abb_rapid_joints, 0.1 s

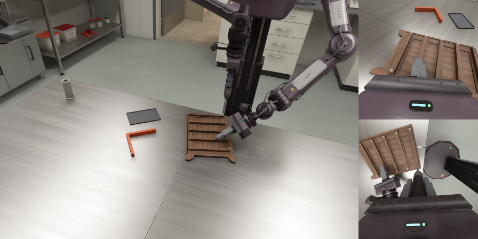R joints 85 21 -113 118 -70 -16 86, 309 -53 962, 1 -1 -100, -99 -16 0, 31. L joints 39 24 -97 64 4 7 -130, 489 -32 795, 40 -72 -56, -87 -49 0, 0. Torso joints 877. Base. Camera 1320 39 1490, -76 -23 -60, -32 95 4
T_ROB_R: MoveAbsJ [84.8,20.8,-113.0,117.6,-69.9,-15.9,85.7], vmax, fine, tool0;
T_ROB_R: g_MoveTo 31.1;
T_ROB_L: MoveAbsJ [39.2,24.4,-97.0,64.1,4.4,6.5,-130.0], vmax, fine, tool0;
T_ROB_L: g_MoveTo 0.0;
Set_torso [876.8];
Set_base [0.0,0.0,0.0];

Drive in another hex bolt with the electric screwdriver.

T_ROB_R: MoveAbsJ [84.6,20.9,-113.1,117.3,-69.7,-16.0,85.3], vmax, fine, tool0;
T_ROB_R: g_MoveTo 0.0;
T_ROB_L: MoveAbsJ [39.0,23.7,-97.4,62.6,3.3,6.1,-129.7], vmax, fine, tool0;
